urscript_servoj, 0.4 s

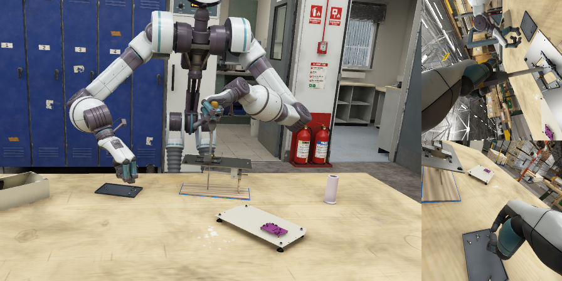R joints 32 45 -18 96 63 -62 -16, 668 -336 46, -6 11 -99, 85 52 0, 0, tips 24 46 133, 27 71 135, 9 55 93. L joints 48 35 -49 125 10 -45 -33, 678 -20 278, 92 1 -39, -6 99 -12, 0, tips 83 -119 98, 31 -42 90, 7 -42 74. Torso joints 518. Base. Camera 1966 -312 532, -95 20 -24, 19 98 6
servoj([0.5610, 0.7801, -0.3080, 1.6714, 1.1050, -1.0785, -0.2720]) # right
rq_move(255) # right
set_thumb([0.024, 0.046, 0.133]) # right
set_index([0.027, 0.071, 0.135]) # right
set_middle([0.009, 0.055, 0.093]) # right
servoj([0.8371, 0.6033, -0.8615, 2.1788, 0.1792, -0.7804, -0.5764]) # left
rq_move(255) # left
set_thumb([0.083, -0.119, 0.098]) # left
set_index([0.031, -0.042, 0.090]) # left
set_middle([0.007, -0.042, 0.074]) # left
set_torso([0.518])
set_base([0.000, 0.000, 0.0000])

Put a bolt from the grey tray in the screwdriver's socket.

set_index([0.027, 0.070, 0.135]) # right
set_middle([0.009, 0.055, 0.092]) # right
servoj([0.8285, 0.6082, -0.8551, 2.1856, 0.1760, -0.7731, -0.5712]) # left
set_thumb([0.083, -0.118, 0.098]) # left
set_index([0.032, -0.043, 0.082]) # left
set_middle([0.008, -0.046, 0.069]) # left
set_base([0.000, 0.000, 0.0001])
